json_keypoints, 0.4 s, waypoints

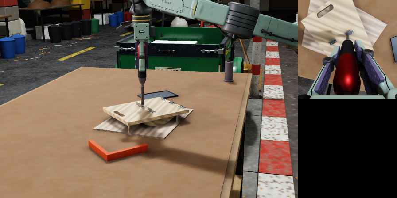R 802 153 195, 0 1 -100, 31 -95 -1, 29. Base. Camera 386 1511 483, 27 -92 -28, -96 -27 -2
{"arm": {"points": [802.0, 151.2, 314.8, 794.9, 176.0, 195.0, 810.0, 129.1, 194.5]}, "base": [0.0, 0.0, 0.000]}

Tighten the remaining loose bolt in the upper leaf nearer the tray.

{"arm": {"points": [801.1, 151.7, 312.3, 796.3, 169.6, 192.4, 807.0, 136.3, 192.1]}}
